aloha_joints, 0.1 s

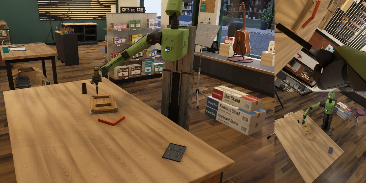R joints -13 58 82 27 -35, 537 -487 189, 94 -35 -3, 35 94 -4, 0, tips 35 64 102, 20 38 67, 5 37 67, -10 34 61. Torso joints 711. Base. Camera 1891 713 750, -82 -47 -34, -50 87 1
[-0.232, 1.017, 1.434, 0.479, -0.607, 0.00, 0.035, 0.064, 0.102, 0.020, 0.038, 0.067, 0.005, 0.037, 0.067, -0.010, 0.034, 0.061, 0.711, 0.000, 0.000, 0.000]

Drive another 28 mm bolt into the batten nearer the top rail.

[-0.231, 1.006, 1.430, 0.473, -0.607, 0.00, 0.035, 0.065, 0.102, 0.020, 0.047, 0.058, 0.005, 0.045, 0.060, -0.010, 0.042, 0.055, 0.712, 0.000, 0.000, 0.000]
